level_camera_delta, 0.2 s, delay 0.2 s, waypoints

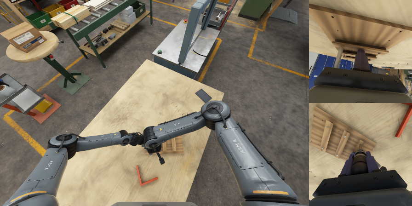R -1 776 36, 2 100 0, -75 1 -66, 35. L 2 884 90, 67 74 2, -3 -1 100, 0. Base. Head 0 64. Camera 932, 0 90 44, 100 0 0

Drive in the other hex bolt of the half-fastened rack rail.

R501506499500499500490 L497506500500500502500 B500500500 E501500
